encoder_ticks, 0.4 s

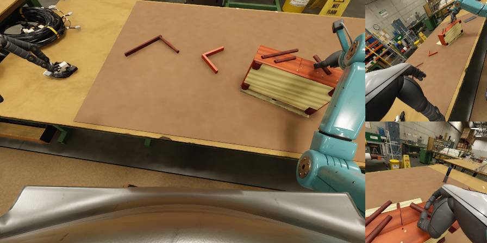R joints 31 17 15 105 -7 -89 62, 558 -457 950, 46 15 -88, 31 -95 0, 2, tips 19 34 106, 19 57 108, 6 45 62. L joints 9 65 28 123 95 -92 -4, 370 360 1069, -9 -12 -99, -81 58 0, 96, tips 15 12 123, 21 -106 124, 4 -106 125. Torso joints 305. Base. Camera 133 1 1340, 46 1 -89, 2 -100 0
2395,2236,2223,3244,1969,1032,2753,2,19,34,106,19,57,108,6,45,62,2154,2791,2371,3444,3134,998,2007,96,15,12,123,21,-106,124,4,-106,125,305,0,0,2048

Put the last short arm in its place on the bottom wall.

2384,2233,2226,3236,1968,1052,2756,0,19,38,104,19,53,105,7,44,63,2154,2791,2371,3444,3134,998,2007,96,15,12,123,21,-106,124,4,-106,125,305,0,0,2048
